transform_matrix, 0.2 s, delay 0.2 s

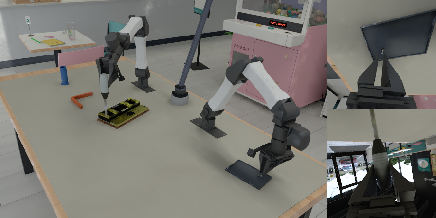R 449 -2 199, 69 53 -49, -61 79 0, 37. L 142 686 28, 0 0 -100, -26 -97 0, 13. Camera 965 1171 723, -52 -72 -45, -82 58 3
right matrix: -0.392 -0.608 0.690 0.449 -0.300 0.794 0.529 -0.002 -0.870 0.000 -0.494 0.199; gripper: 0.037
left matrix: 0.967 -0.256 -0.001 0.142 -0.256 -0.967 0.004 0.686 -0.002 -0.003 -1.000 0.028; gripper: 0.013

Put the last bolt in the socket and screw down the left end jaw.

right matrix: -0.393 -0.608 0.690 0.449 -0.299 0.794 0.529 -0.002 -0.870 0.001 -0.494 0.199; gripper: 0.027
left matrix: 0.968 -0.253 -0.001 0.142 -0.253 -0.968 -0.003 0.684 -0.001 0.003 -1.000 0.015
